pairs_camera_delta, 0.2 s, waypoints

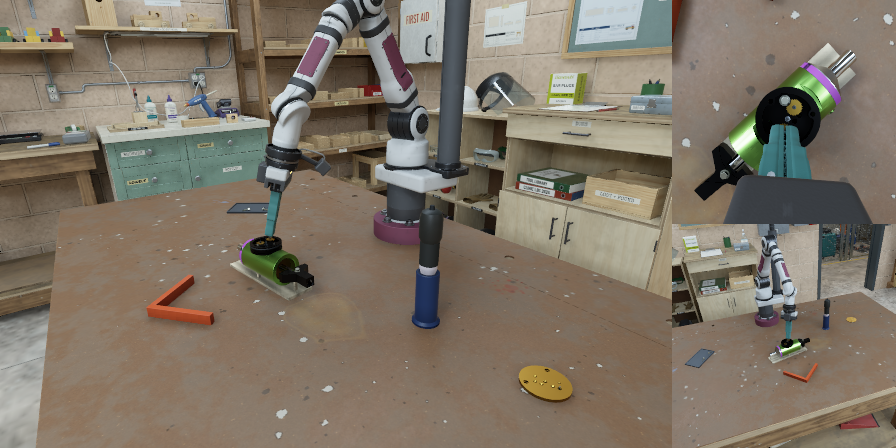R -136 10 834, -21 91 36, 8 -35 93, 0. Camera 408, -3 -94 -35

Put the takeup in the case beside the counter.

position x=+0 y=+4 z=+3 rotation rx=+0.0 ry=-0.5 rz=-0.2 grip=+2
